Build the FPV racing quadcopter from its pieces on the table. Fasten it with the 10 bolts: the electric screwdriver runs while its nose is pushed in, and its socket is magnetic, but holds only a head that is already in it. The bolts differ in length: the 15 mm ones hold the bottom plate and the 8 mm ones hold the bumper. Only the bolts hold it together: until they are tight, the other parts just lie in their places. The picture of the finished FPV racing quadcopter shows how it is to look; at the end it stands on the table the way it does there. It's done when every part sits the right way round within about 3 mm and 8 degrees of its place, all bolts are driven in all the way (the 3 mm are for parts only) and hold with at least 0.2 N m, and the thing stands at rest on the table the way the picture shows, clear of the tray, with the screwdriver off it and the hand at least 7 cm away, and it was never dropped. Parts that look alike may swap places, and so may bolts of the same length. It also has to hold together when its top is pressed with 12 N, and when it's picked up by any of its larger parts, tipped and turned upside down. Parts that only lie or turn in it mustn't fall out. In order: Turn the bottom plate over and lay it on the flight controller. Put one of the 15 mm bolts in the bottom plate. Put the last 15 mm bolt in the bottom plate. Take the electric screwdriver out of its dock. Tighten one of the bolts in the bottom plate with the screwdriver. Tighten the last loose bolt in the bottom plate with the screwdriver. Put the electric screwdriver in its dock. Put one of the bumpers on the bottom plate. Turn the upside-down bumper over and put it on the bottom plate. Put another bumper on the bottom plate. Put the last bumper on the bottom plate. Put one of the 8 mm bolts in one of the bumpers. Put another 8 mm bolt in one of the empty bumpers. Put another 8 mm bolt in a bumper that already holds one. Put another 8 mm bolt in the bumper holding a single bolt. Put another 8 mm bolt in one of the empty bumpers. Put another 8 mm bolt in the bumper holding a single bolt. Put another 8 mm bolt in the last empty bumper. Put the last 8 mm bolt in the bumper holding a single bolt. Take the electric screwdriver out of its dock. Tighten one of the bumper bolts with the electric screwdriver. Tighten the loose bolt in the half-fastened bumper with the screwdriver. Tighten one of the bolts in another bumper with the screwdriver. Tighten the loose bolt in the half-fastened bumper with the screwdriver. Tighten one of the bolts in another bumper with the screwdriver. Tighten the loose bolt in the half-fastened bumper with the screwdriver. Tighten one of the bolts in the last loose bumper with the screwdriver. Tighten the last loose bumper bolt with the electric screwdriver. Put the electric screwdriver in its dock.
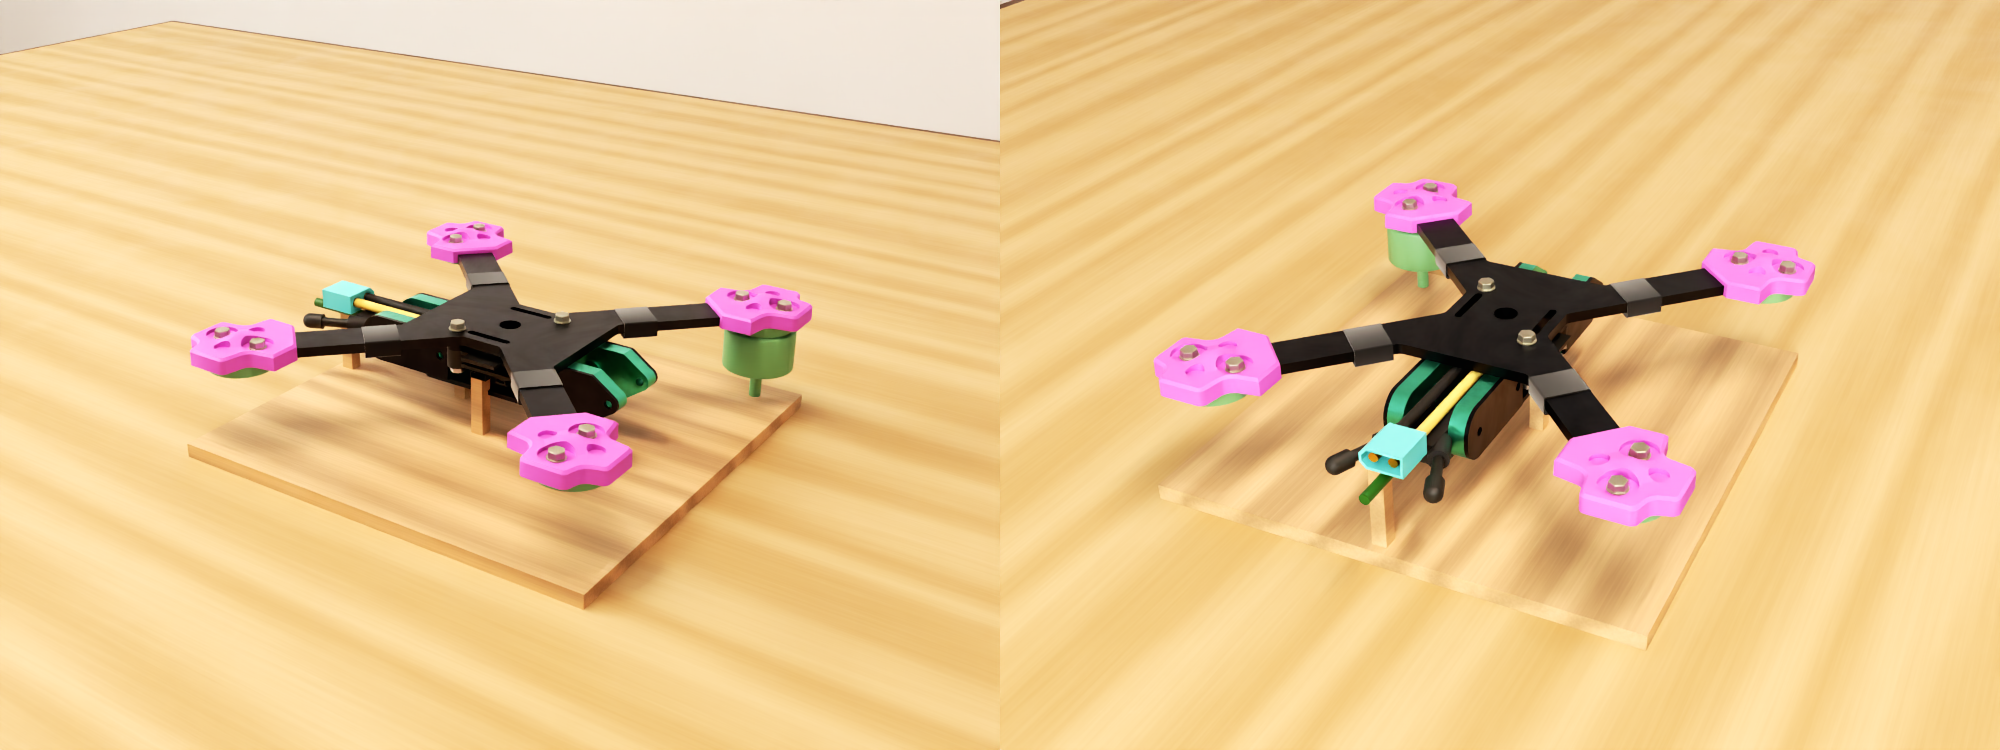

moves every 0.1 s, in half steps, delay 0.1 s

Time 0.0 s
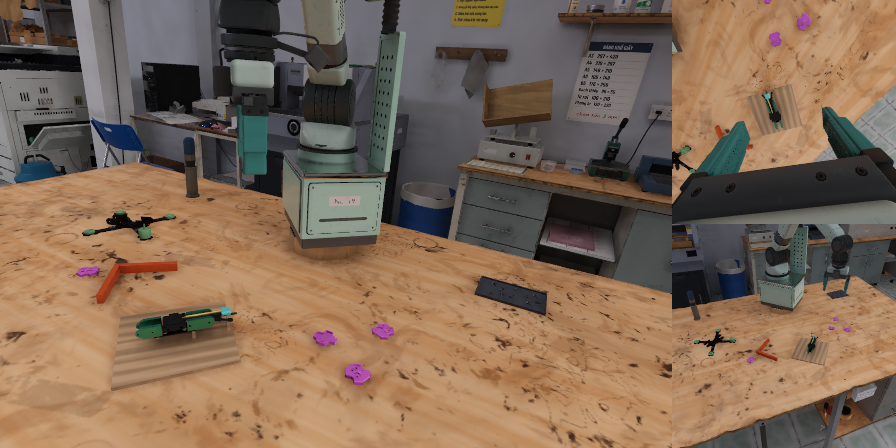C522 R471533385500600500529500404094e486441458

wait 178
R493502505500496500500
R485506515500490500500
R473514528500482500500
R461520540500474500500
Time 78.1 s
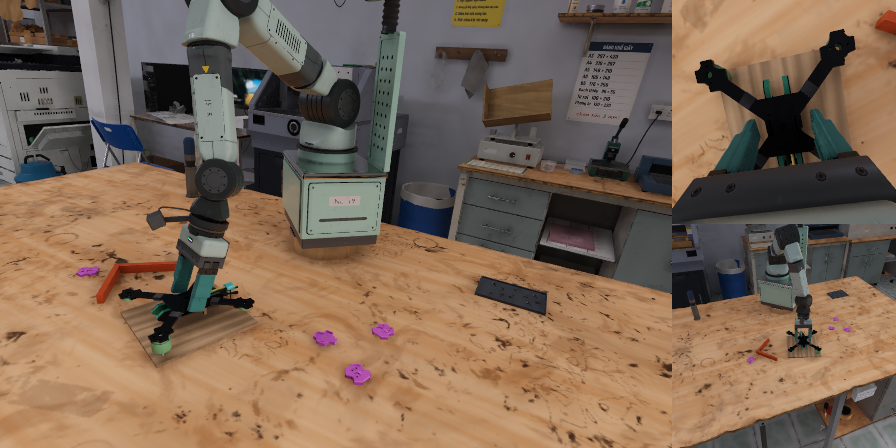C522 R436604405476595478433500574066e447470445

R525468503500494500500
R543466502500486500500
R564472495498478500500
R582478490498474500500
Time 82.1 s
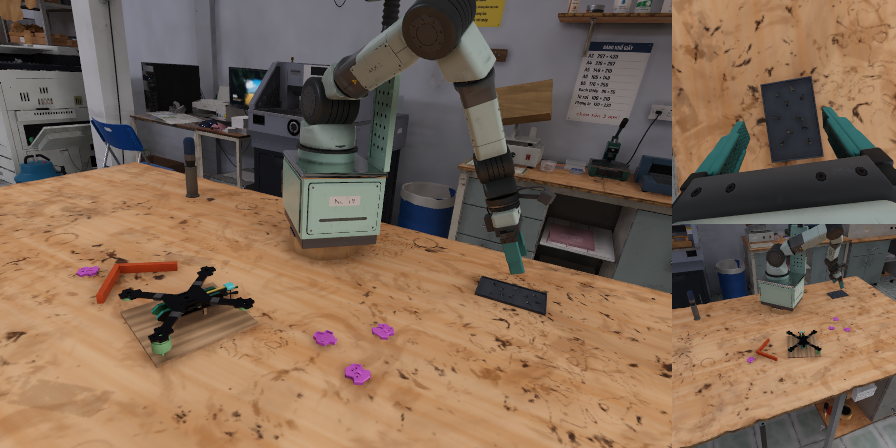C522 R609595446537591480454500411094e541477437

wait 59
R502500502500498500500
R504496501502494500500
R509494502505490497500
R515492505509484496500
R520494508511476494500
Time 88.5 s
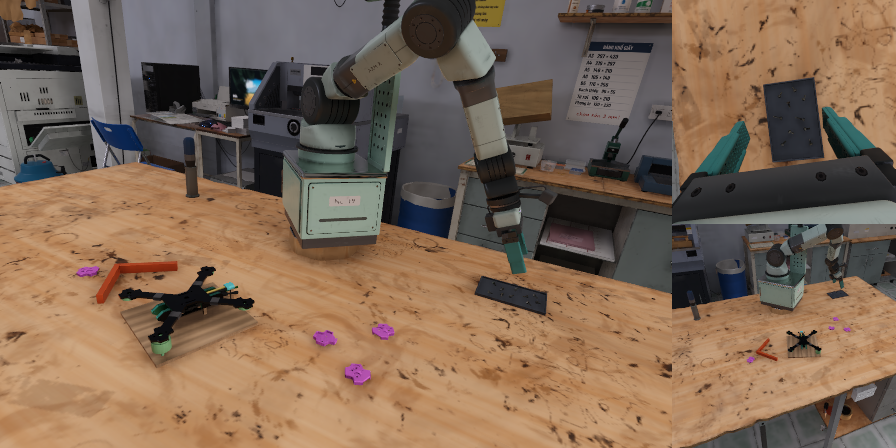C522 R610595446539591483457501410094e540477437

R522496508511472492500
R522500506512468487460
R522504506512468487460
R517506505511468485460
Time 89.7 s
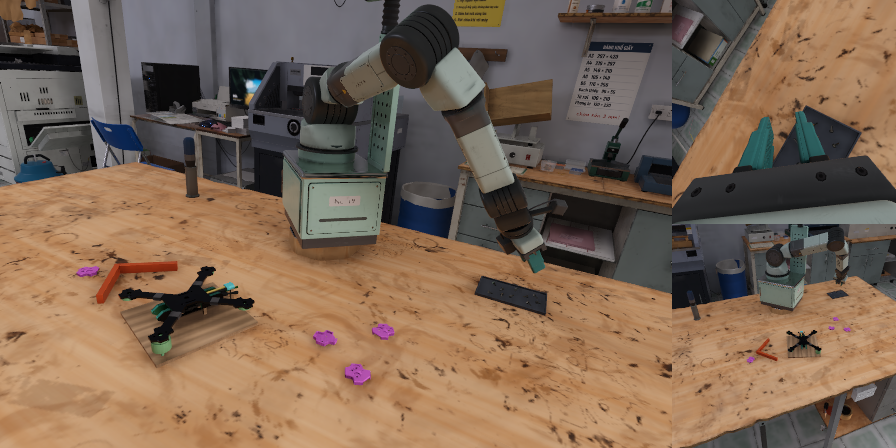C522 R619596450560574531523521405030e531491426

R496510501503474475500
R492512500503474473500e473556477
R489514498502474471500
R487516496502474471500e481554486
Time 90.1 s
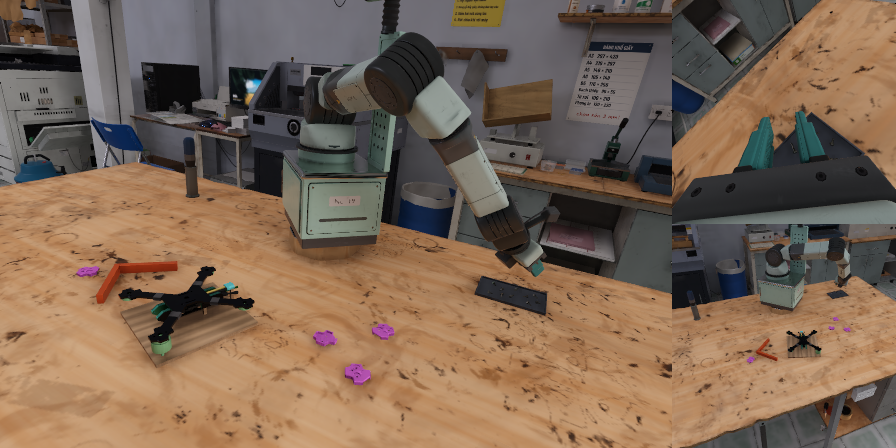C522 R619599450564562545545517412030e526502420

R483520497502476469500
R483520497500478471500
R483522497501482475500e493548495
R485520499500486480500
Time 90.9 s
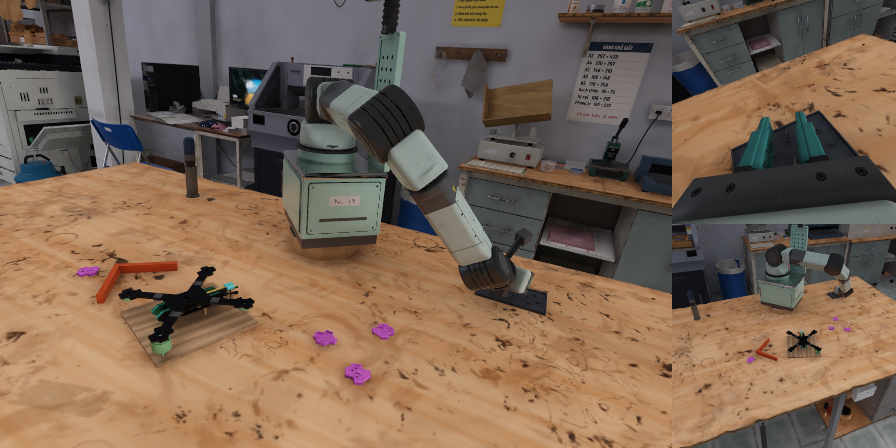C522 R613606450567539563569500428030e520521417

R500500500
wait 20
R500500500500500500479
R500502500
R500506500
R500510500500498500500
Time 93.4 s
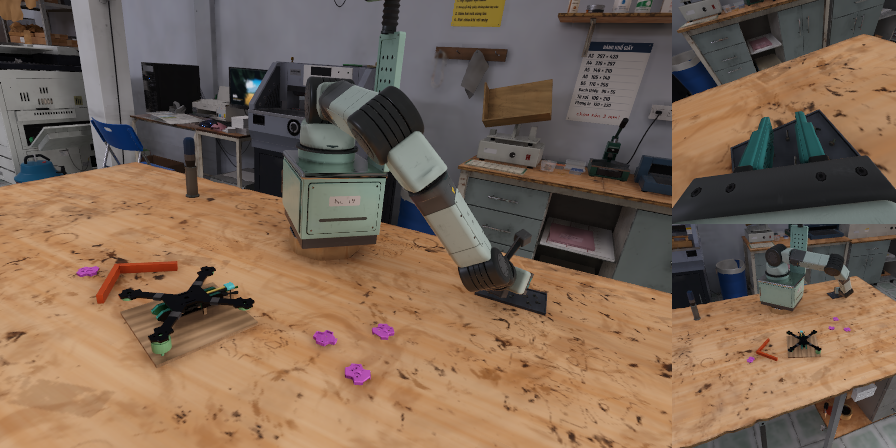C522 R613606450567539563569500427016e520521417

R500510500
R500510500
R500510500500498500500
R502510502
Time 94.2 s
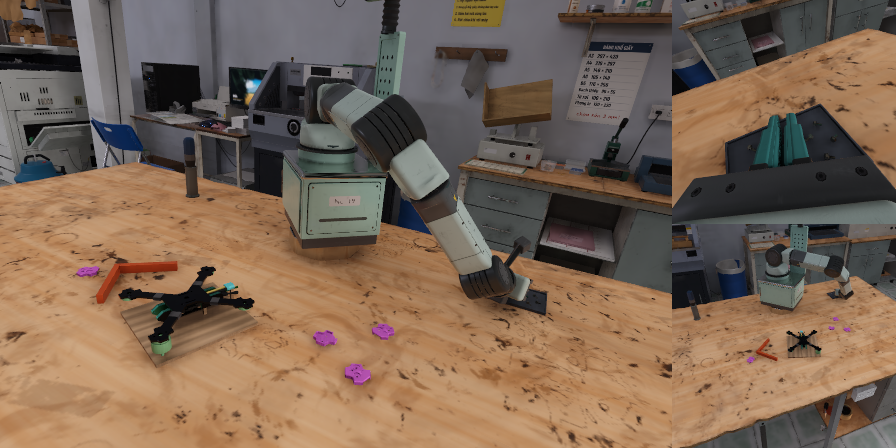C522 R613610450566539564570500429009e522524417

R500506500
R500504500
R500504500
R500506500
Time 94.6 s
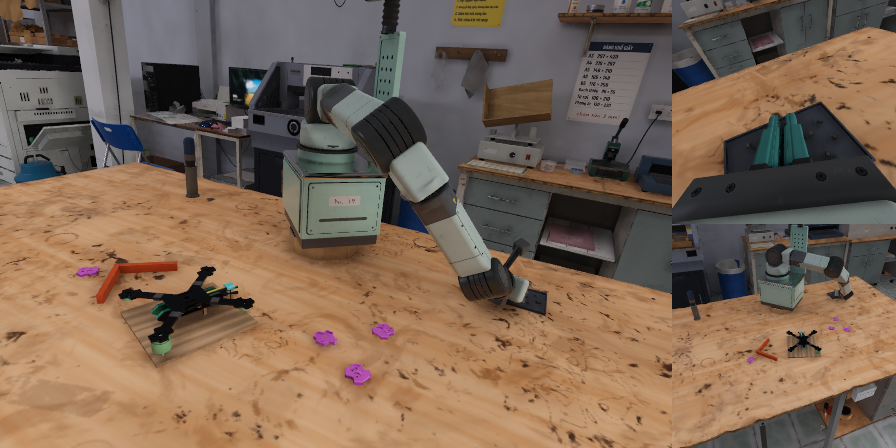C522 R613611450566539564570500429009e522525418

R500500500
hold
hold
hold
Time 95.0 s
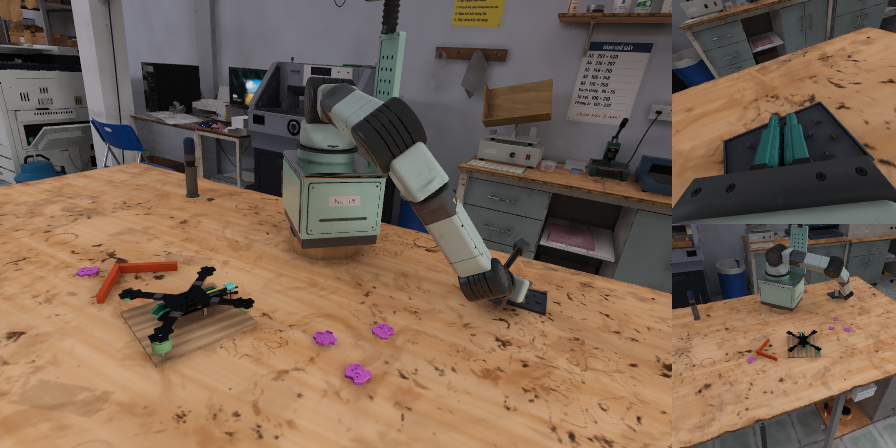C522 R613611450566539564570500429009e522525418

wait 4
R500500500500500500491
hold
hold
hold
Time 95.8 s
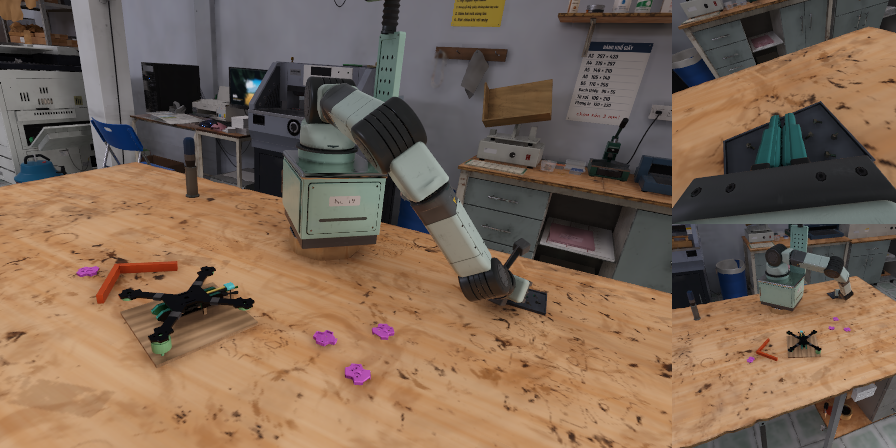C522 R613611450566539564570500429006e522525418

hold
hold
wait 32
R500496500
R496492499
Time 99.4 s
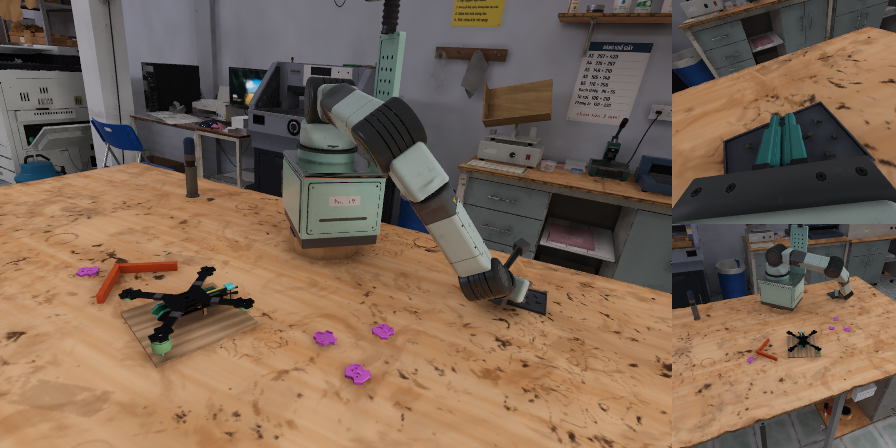C522 R613611450566539564570500429006e522525418

R491486498500502502500
R478480494501506506500
R457476488502512510500
R433476483502518512500
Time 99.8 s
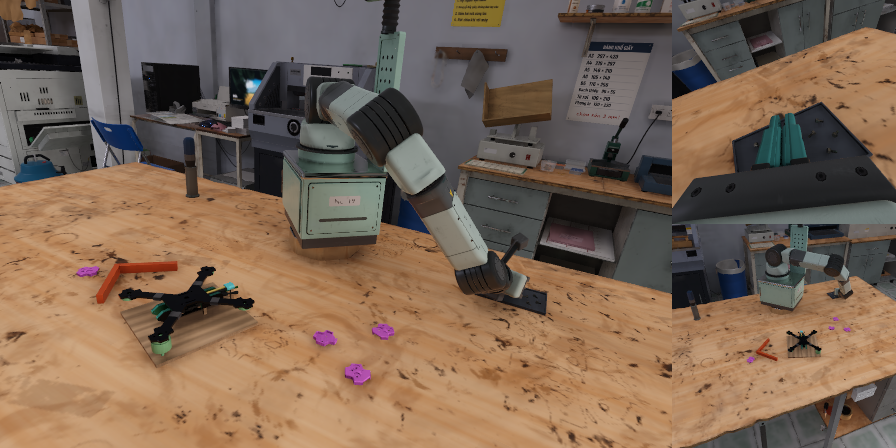C522 R608607449567541562567503426006e517519416

R416478480503524516500
R404480480504526520500
R398480478502528520500
R400482477502528520500
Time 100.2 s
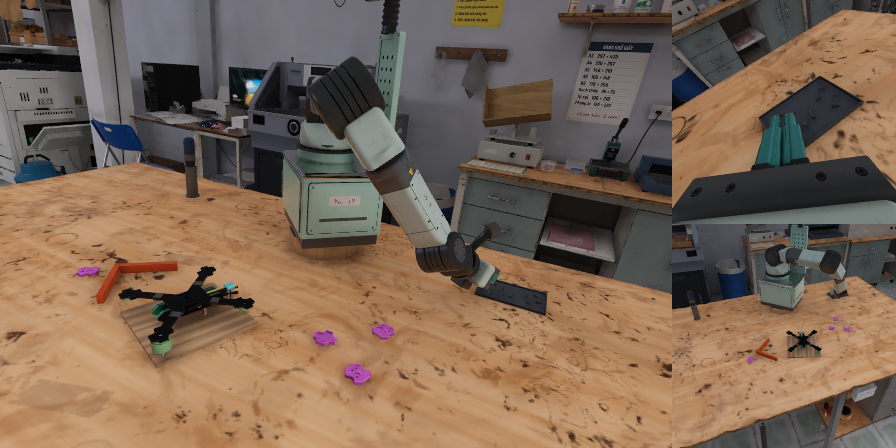C522 R592603445571548551553511416006e503511414

R399484475504528520500
R402486477504526522500
R398486478504528522500
R396486478504528522500
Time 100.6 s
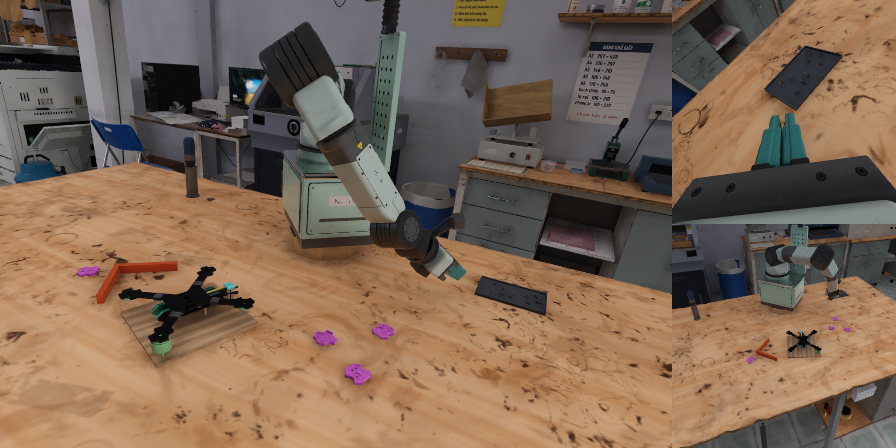C522 R571599440573558538533519408006e484500416

R396486478504528520500
R396486478502528520500
R398490480502528520500
R398494478504528520500
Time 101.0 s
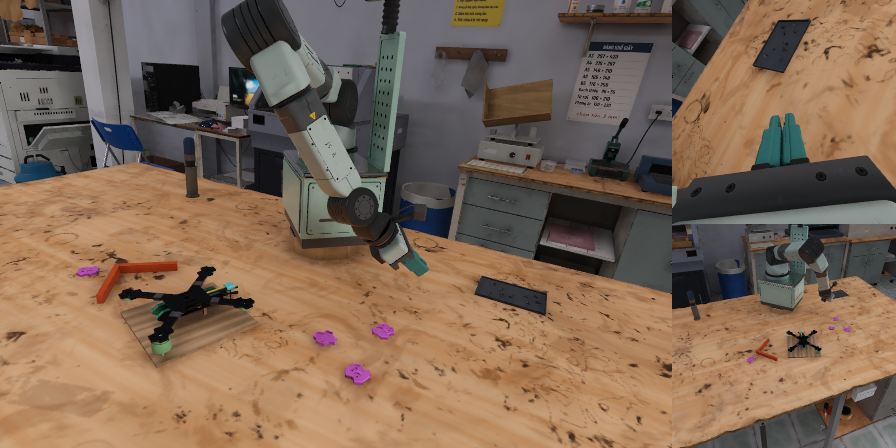C522 R547596435569569522507524403006e465485426

R396494478504528520500
R394494479504528522500
R396494478504528522500
R393494477504528522500
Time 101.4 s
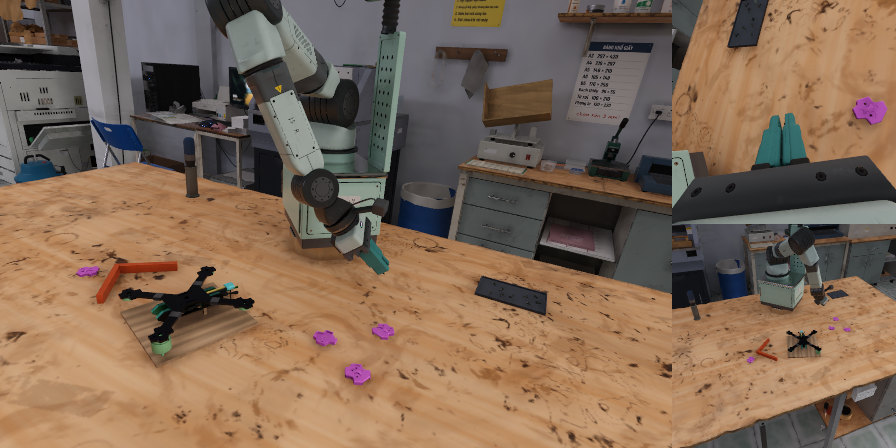C522 R528595431563577512487526404006e459477433

R387494476502530522500
R385494476502530522500
R389494477504530522500
R389496477504530522500
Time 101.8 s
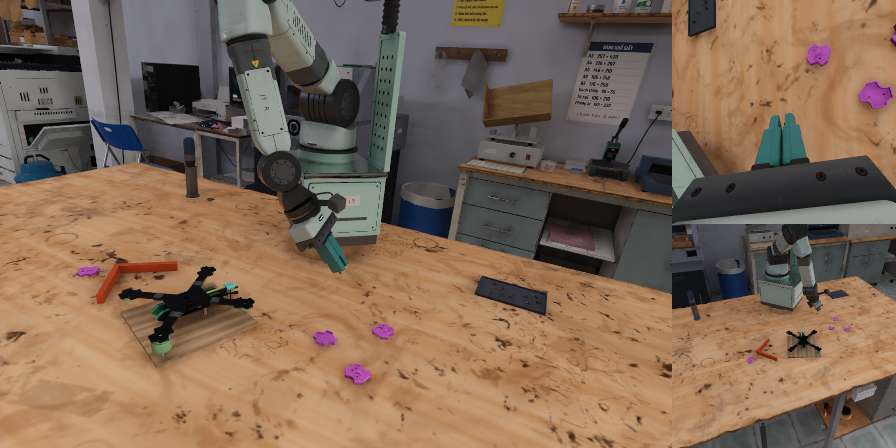C522 R505594426553585501463524410006e457467441

R385496476502530522500
R381498477503530524500
R383498479505530524500
R388500480504530522500
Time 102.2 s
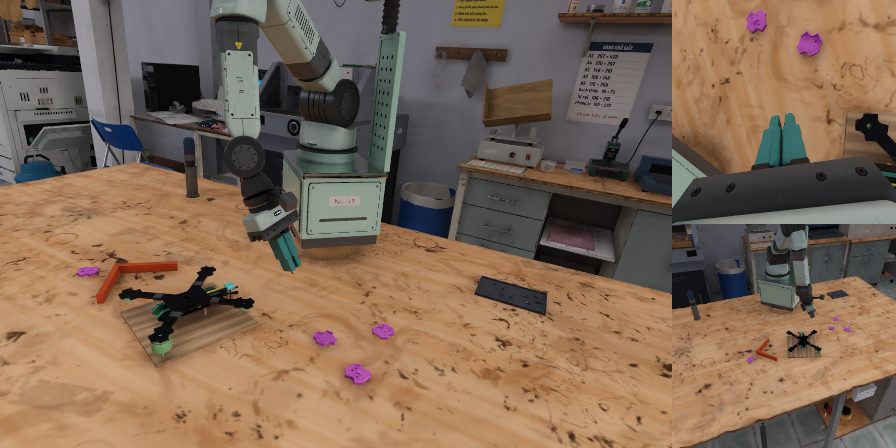C522 R480593421538592494441519422006e458460446

R383500479502530522500
R379500477503530524500
R383502479505530524500
R390504481504530522500
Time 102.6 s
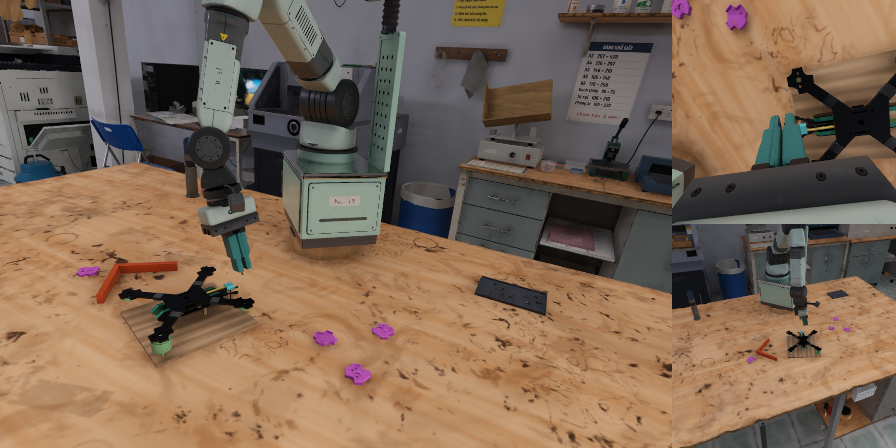C522 R453593416519598489421509439006e461460445

R403504483502526520500
R420504488501522516500
R443506491502516512500
R466504495502508508500
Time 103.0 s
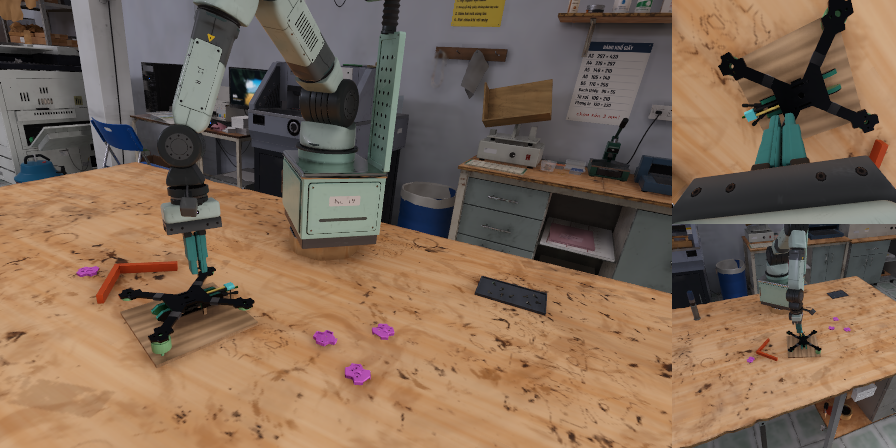C522 R437594413507599489412501452006e461462442

R487502496
hold
R500502500
hold
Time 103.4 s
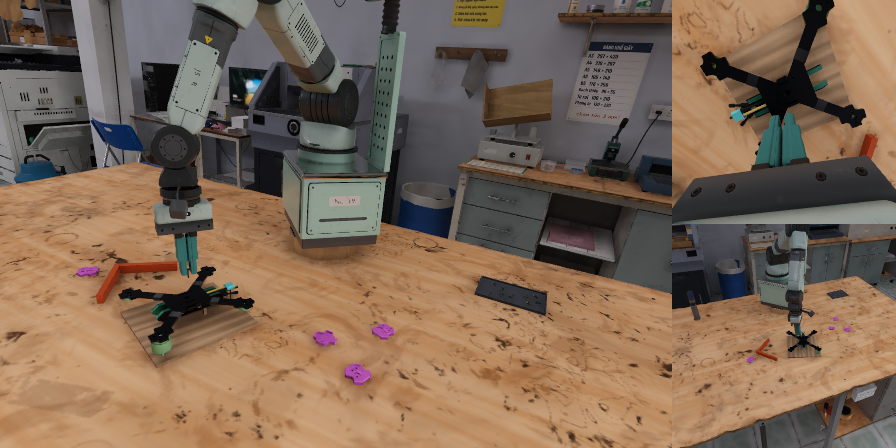C522 R435594413505599489412499453006e461463442

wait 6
R500500500500502500500
hold
hold
hold
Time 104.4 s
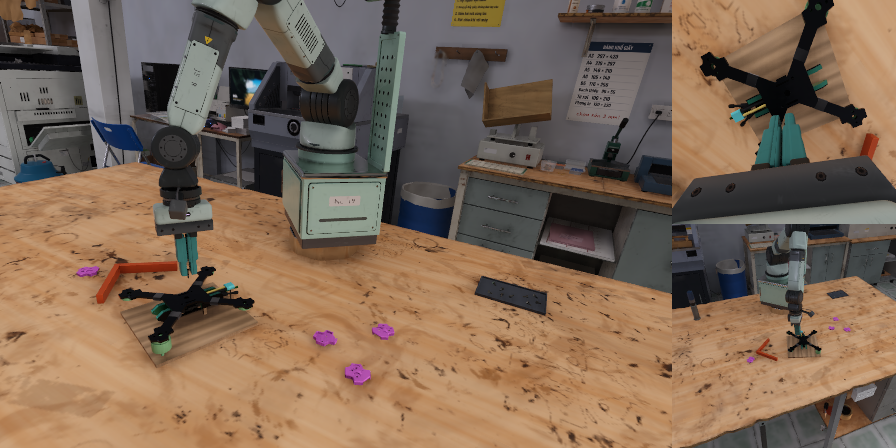C522 R435595413505599489411499454006e461463442

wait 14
R502500498
hold
R503504495
R505506493
R506508491
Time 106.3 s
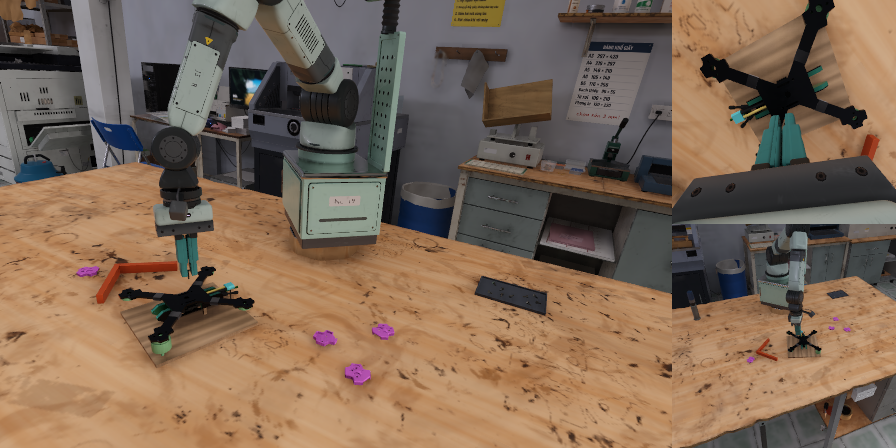C522 R435595412505599489411499454006e462464441

R505506493
R505506493
R504506491
R504508491
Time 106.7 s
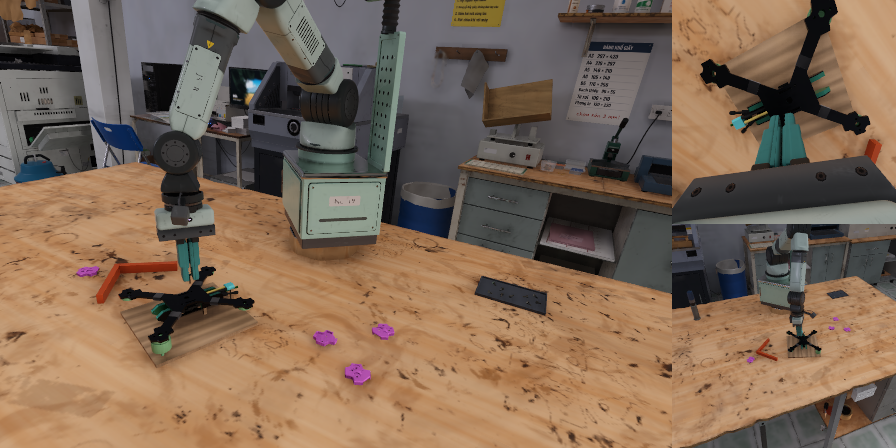C522 R436596410505599489411499454006e462464440

R504508491
R505506493
R503506493
R501506496
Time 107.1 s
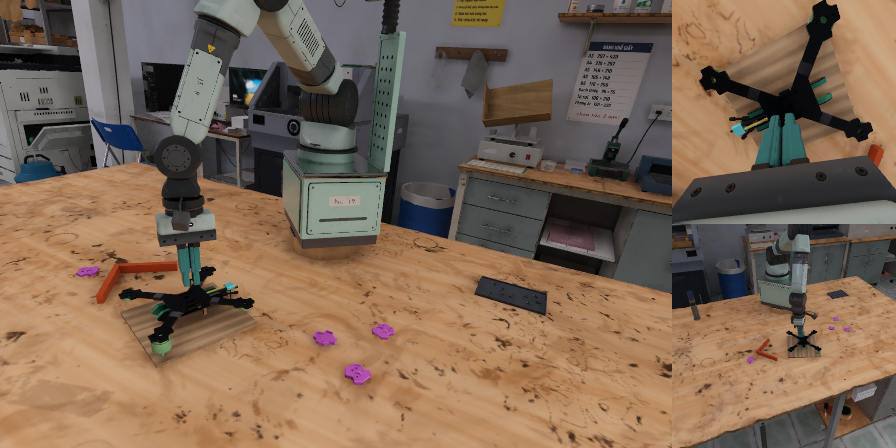C522 R437598409505599489411499454006e462466439

R502506498
R502506498
hold
R500504500
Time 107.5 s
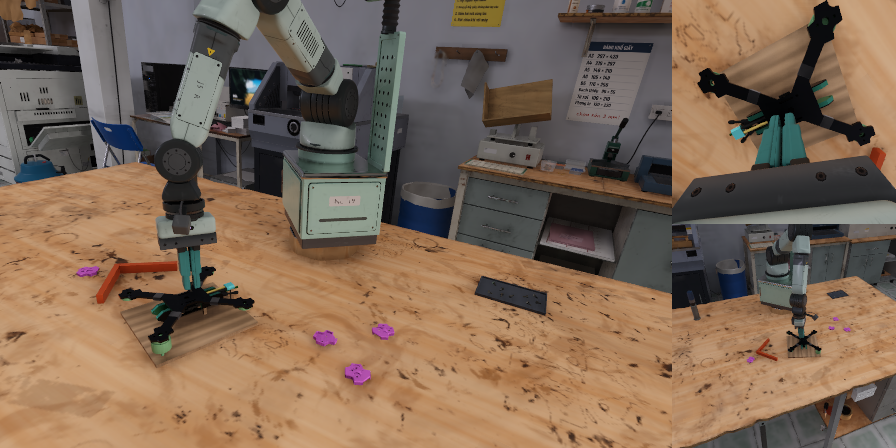C522 R437599408505599489411499454006e462467438

hold
R500500500
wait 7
R498500500
hold
R498500500
R498502500
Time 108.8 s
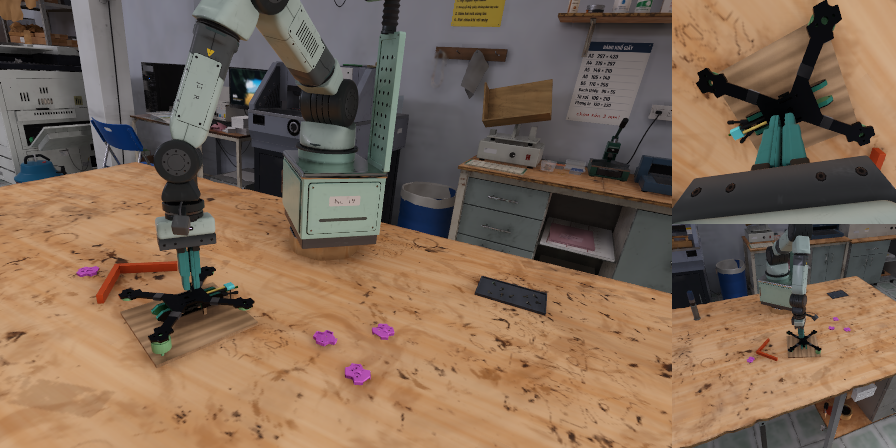C522 R437599408505599489411499454006e462467438

hold
R498502502
R501504504
R501504504500500500500
R501504504
hold
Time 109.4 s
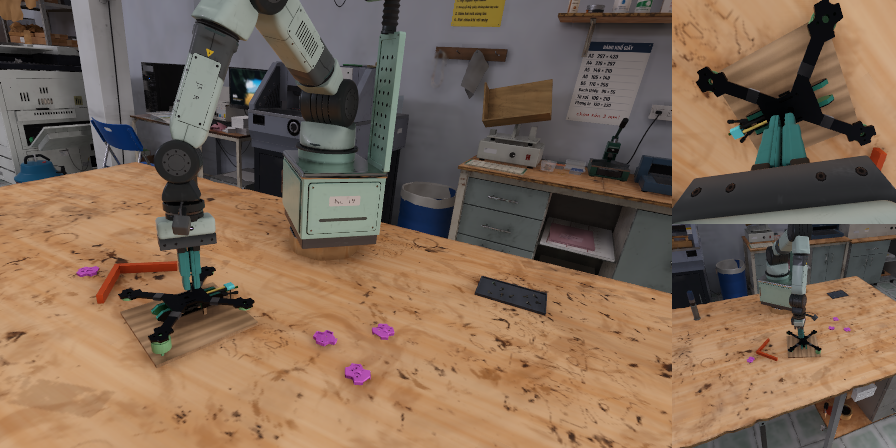C522 R437600409505599489411499454006e461467438

R498500502
R496500503
hold
R496500503
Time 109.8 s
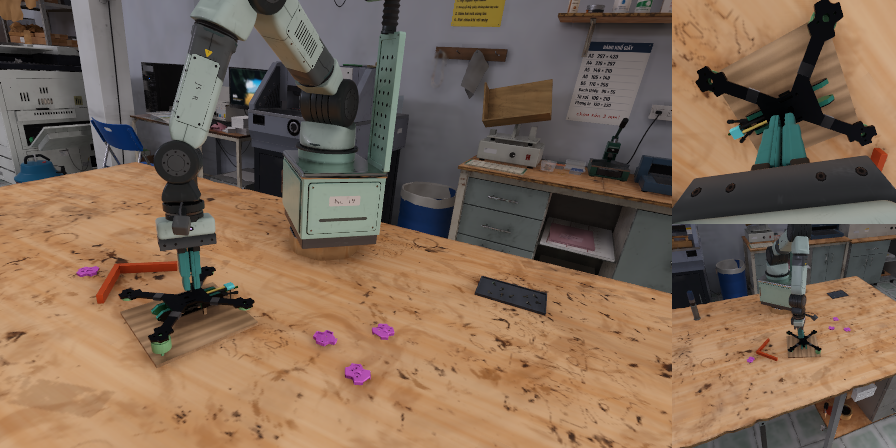C522 R437600409505599489411499454006e461467438

hold
R499500504505500503500
R500502502509500504500
R502504500516500509500
